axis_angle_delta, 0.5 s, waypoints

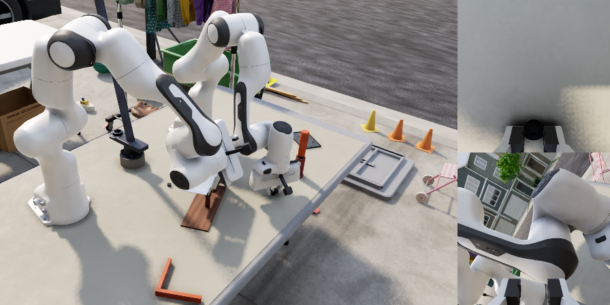R 490 24 281, 0 100 -1, 50 0 -87, 22. L 560 201 18, 0 0 -100, -50 -87 0, 16. Camera 1164 -1007 1012, -48 70 -53, 80 59 6

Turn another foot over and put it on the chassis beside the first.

left position: -0.1 -0.1 2.6; rotation: -1.00 0.04 0.02 1.0; gripper: 0.0
